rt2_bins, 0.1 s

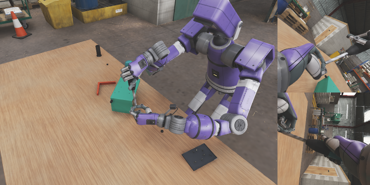R 664 -116 361, 65 -58 -49, 74 65 20, 0, tips 63 97 78, 21 41 89, 5 33 80, -11 26 65. L 635 -46 217, -9 -99 -5, -100 9 0, 0, tips 17 -39 106, 19 -51 108, 7 -45 62, -10 -43 56. Base. Camera 998 475 845, -45 -61 -65, -80 60 0

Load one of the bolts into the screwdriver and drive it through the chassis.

0 128 128 129 128 128 128 255 128 128 128 128 128 128 128 128 128 128 128 128 128 128 128 128 128 128 255 128 128 128 128 128 128 128 128 128 128 128 128 128 128 128
